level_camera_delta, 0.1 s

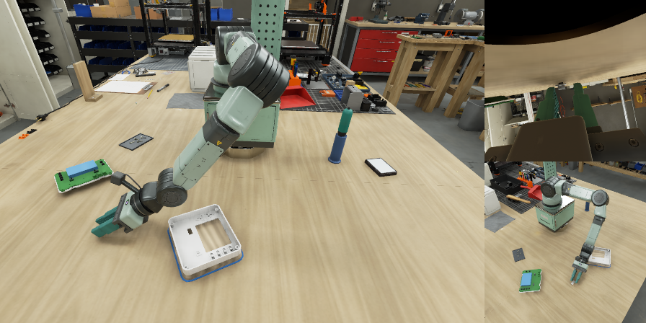R -353 512 437, -86 50 -13, 15 0 -99, 24. Camera 534, 1 57 82, 100 -2 0

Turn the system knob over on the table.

R499503504500500500500
